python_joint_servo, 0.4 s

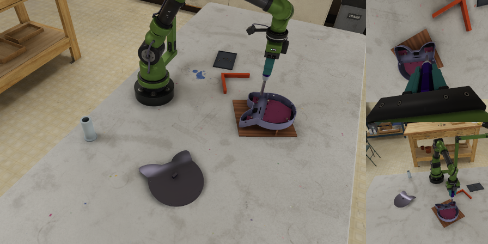R joints -13 21 1 88 -24 83 -20, 427 109 199, 0 1 -100, -17 99 1, 28. Camera 542 -841 811, -31 64 -70, 90 44 1
arm.servo_j([-0.224, 0.374, 0.025, 1.540, -0.413, 1.452, -0.342])
arm.gripper.move(0.028)

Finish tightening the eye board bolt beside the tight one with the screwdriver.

arm.servo_j([-0.232, 0.379, 0.025, 1.557, -0.410, 1.419, -0.319])
arm.gripper.move(0.000)
